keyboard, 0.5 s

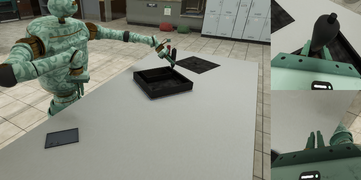R -296 520 868, 1 100 0, -100 1 0, 9. L 275 505 1289, 72 65 -23, -31 0 -95, 35. Base. Camera 1407, 0 50 87, 100 0 0

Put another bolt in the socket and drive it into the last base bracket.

R> a1 L> f11 x9
